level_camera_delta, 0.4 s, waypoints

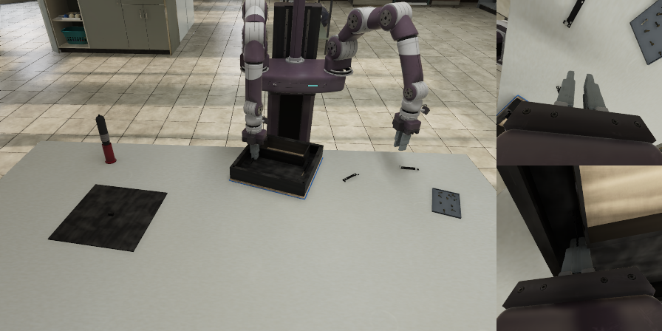R 31 843 1308, 4 100 -2, 92 -5 -38, 2. L 592 722 1194, 0 100 0, 29 0 -96, 20. Base. Camera 877, 0 56 83, 100 0 0

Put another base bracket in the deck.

R501502498500500500501 L500500500 B500500500
